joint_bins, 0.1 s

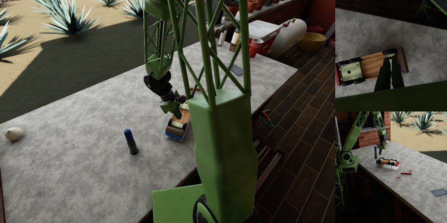R joints -18 25 140 150 -40 -16, 481 55 159, -23 -41 -88, -88 48 0, 6. Torso joints 580. Base. Head -8 48. Camera 18 184 740, 66 -9 -74, -14 -99 0

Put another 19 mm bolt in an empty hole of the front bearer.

129 130 130 124 134 132 12 128 128 128 128 128 128
